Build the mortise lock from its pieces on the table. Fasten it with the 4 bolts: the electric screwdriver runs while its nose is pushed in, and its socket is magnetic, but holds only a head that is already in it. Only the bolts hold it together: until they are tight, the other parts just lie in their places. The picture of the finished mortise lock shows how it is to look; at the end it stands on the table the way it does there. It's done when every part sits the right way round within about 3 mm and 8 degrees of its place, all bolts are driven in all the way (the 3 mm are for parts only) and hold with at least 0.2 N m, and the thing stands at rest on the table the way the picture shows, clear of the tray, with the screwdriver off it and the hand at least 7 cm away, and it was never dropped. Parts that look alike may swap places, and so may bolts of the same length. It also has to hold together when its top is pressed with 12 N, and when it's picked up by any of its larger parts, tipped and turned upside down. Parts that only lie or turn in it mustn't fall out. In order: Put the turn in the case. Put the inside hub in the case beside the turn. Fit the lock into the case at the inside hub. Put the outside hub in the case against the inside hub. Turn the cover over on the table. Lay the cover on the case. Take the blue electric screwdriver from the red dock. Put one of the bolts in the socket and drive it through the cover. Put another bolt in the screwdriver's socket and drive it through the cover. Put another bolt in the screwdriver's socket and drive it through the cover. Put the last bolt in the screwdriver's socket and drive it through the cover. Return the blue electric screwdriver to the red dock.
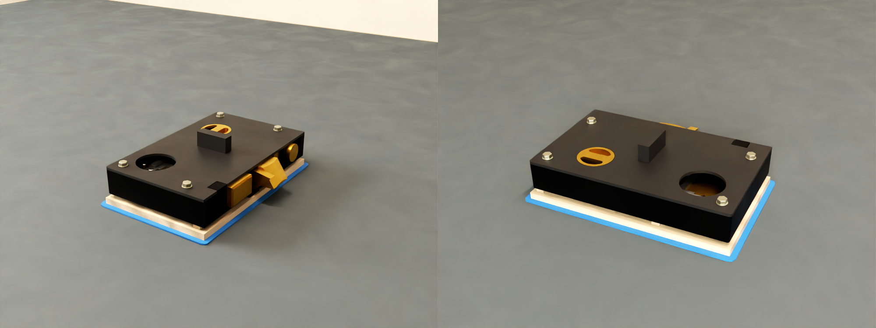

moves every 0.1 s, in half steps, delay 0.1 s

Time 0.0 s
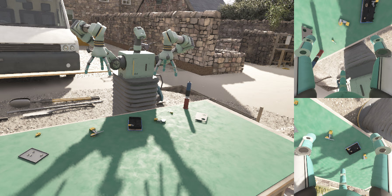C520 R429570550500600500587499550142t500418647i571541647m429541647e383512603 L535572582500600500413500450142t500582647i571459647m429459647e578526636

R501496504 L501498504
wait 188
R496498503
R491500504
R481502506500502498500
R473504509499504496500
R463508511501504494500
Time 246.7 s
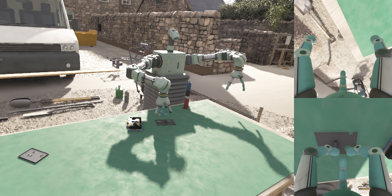C520 R538647563504600501402504520024t500480632i517510632m483510632e480580604 L693610650500600500414500450142t500582647i571459647m429459647e692552721

R522502506497440507500
R513500506499460504500
R507498505498480502500
hold
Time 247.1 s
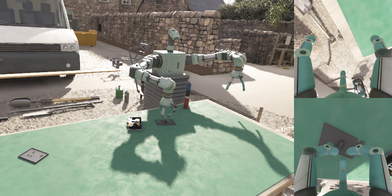C520 R541647564500600500401500485025t500479633i518510632m482510632e483578603 L693610650500600500414500450142t500582647i571459647m429459647e692552721

R500496502500498500500
hold
hold
hold
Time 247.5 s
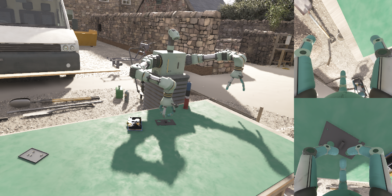C520 R542647564500600500401500483025t500479633i518510632m482510632e484578603 L693610650500600500414500450142t500582647i571459647m429459647e692552721

hold
hold
R498498502
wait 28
R500498502
R500504502
R500512502
R500526502498498500500
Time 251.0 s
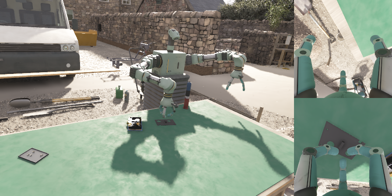C520 R542648564500600500401500483025t500479633i518510632m482510632e484579603 L693610650500600500414500450142t500582647i571459647m429459647e692552721

R502538502
R502544502
R502542502
R500534502
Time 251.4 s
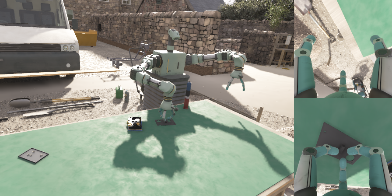C520 R542656564500600500402500482025t500479633i518510632m482510632e485583603 L693610650500600500414500450142t500582647i571459647m429459647e692552721

R500524502
R500514502
R500508502
hold
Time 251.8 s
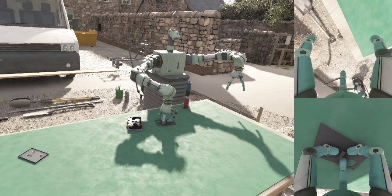C520 R542659564500600500402500482025t500479633i518510632m482510632e485585603 L693610650500600500414500450142t500582647i571459647m429459647e692552721

R498502502
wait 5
Ri500500501m500500501
hold
Rt500500501
Rt500502501i498499501m502499501
Rt500505500i496498500m504498500
Ri495497500m504497500
Rt500504500i495497500m504497500
